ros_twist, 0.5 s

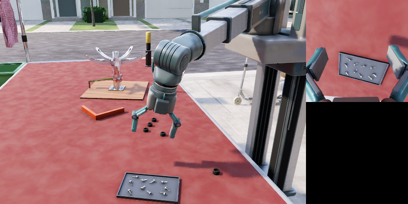R 646 494 95, 18 -15 -97, -97 16 -20, 96. Base. Camera 783 1169 456, -19 -91 -36, -98 20 0

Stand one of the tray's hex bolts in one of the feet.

twist: {linear: {x: 0.020, y: 0.101, z: -0.002}, angular: {x: 0.20, y: 0.21, z: -0.19}}
gripper: {position: 0.096}
cmd_vel: {linear: {x: 0.000, y: 0.000}, angular: {z: 0.000}}
